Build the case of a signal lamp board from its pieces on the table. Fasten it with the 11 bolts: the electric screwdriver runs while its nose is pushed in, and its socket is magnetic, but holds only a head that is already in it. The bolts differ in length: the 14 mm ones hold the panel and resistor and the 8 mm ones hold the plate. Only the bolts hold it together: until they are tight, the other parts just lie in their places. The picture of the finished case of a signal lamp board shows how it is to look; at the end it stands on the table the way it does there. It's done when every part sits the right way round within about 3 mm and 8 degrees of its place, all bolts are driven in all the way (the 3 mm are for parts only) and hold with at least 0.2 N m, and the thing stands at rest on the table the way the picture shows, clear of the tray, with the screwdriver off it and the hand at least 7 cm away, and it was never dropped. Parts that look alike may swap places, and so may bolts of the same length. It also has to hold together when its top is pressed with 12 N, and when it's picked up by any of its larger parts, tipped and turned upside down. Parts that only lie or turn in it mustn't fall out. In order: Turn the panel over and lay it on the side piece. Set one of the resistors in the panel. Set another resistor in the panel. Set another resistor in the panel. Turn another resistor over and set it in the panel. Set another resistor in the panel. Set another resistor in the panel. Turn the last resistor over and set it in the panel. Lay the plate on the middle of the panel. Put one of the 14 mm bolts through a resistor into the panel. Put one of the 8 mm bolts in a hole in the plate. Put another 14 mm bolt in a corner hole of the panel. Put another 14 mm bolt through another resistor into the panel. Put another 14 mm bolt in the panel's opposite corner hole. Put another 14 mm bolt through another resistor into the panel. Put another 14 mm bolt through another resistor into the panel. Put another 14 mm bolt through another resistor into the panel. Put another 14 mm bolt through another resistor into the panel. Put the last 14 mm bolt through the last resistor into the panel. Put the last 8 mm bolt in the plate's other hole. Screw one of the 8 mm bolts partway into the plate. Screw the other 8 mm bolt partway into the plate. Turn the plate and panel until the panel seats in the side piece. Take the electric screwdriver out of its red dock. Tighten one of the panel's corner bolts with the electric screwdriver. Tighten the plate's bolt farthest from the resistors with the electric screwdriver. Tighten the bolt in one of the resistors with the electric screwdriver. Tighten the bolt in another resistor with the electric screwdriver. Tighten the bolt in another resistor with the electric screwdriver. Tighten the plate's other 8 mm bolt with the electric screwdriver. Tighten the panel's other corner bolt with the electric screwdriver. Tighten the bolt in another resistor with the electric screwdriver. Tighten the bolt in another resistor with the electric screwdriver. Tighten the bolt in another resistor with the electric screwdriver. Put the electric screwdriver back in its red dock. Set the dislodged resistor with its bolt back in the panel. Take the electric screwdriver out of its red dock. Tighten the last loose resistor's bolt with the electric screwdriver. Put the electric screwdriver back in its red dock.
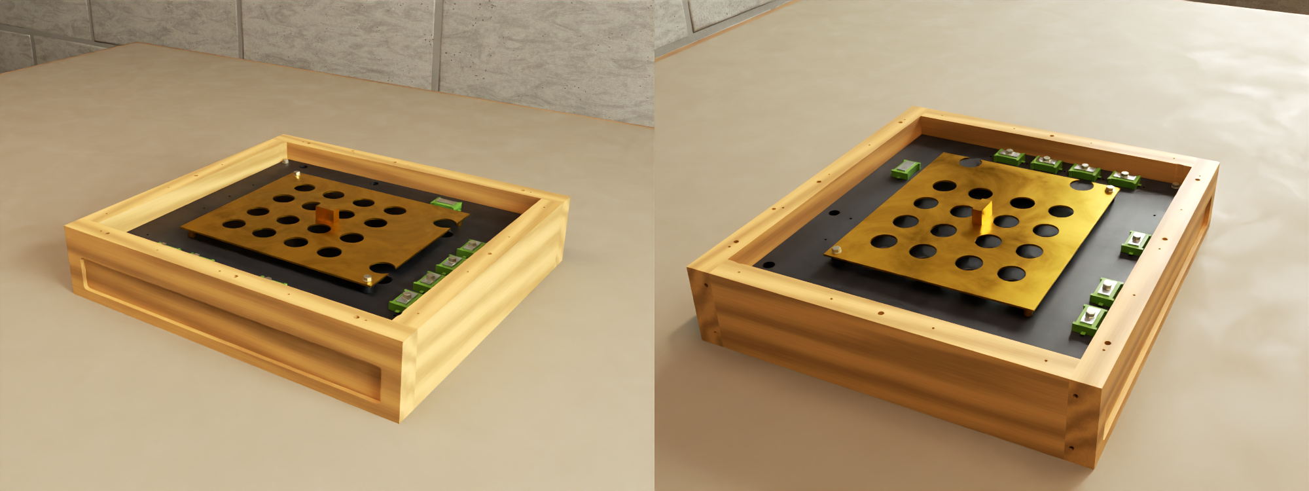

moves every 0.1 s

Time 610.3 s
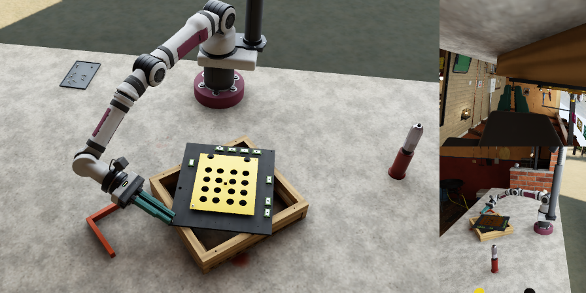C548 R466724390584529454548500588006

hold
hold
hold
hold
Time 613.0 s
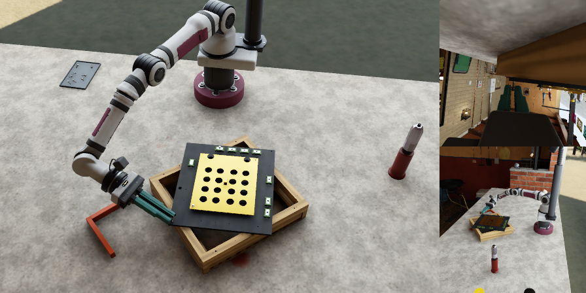C548 R466724390584529454548500588006

hold
R500500500
R500500499
R501501499
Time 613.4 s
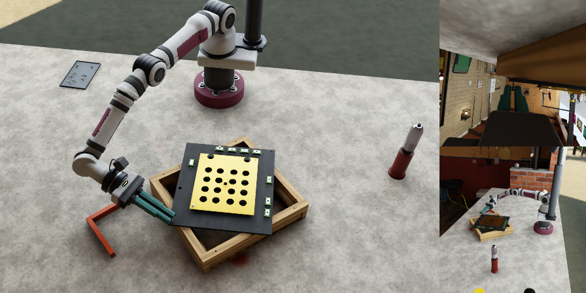C548 R466724390584529454548500588006

hold
hold
R500501500
R500502500
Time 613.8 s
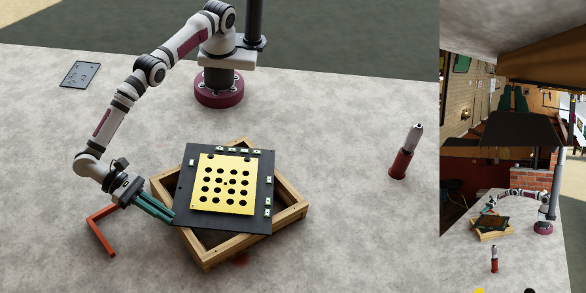C548 R466724390584529454548500588006

R500503500
R500502500
R500502500
hold
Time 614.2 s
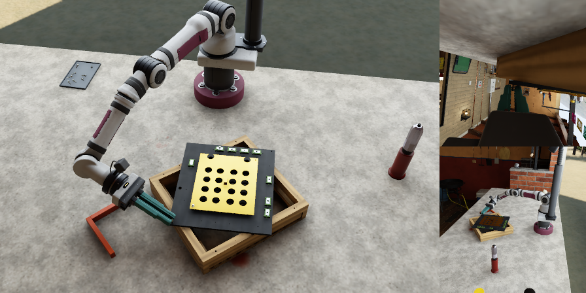C548 R466725390584529454548500588006

hold
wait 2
R500500500500500500515
R500500500500500500507
hold
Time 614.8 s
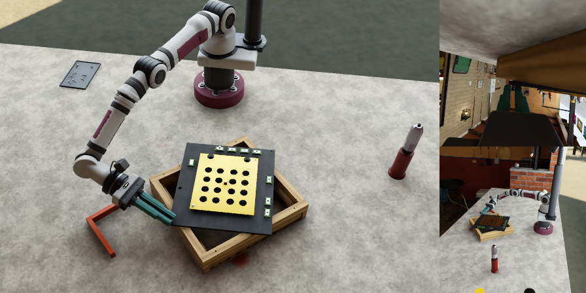C548 R466725390584529454548500588014

hold
hold
R500497501
R499494501
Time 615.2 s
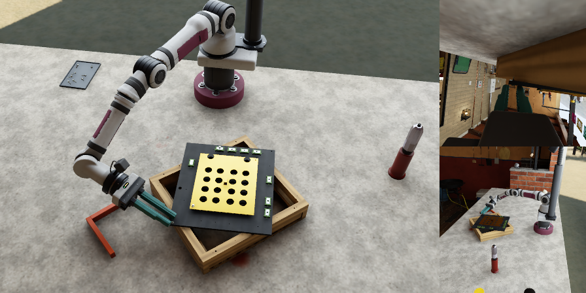C548 R466725390584529454548500588013

R499491500
R500490500
R500493500
R500497500
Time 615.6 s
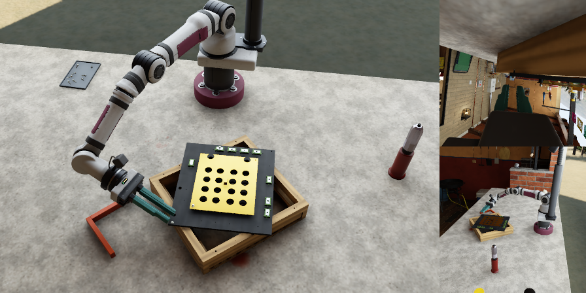C548 R466721390584529454548500588013

hold
hold
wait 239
R500498500
R499491501
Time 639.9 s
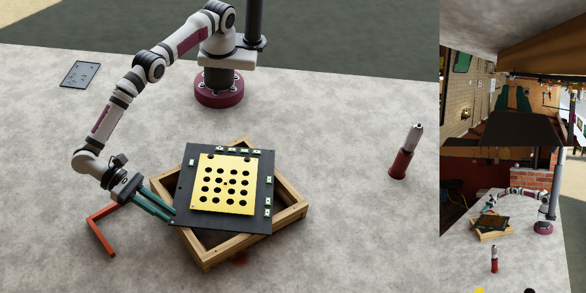C548 R466721390584529454548500588013

R496484502499500502500
R481486507496501507500
R465494512492501513500
R453500515490501517500
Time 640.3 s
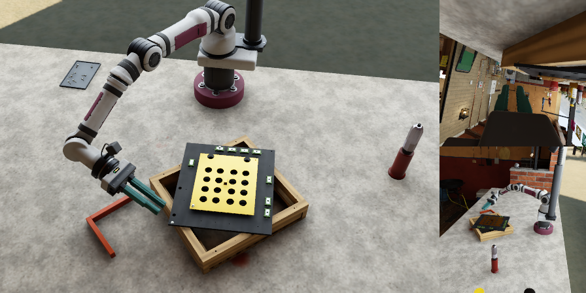C548 R458716393580534451548511587013

R448504517490501519500
R448504520490500519500
R450504522491499519500
R452505524492498520500
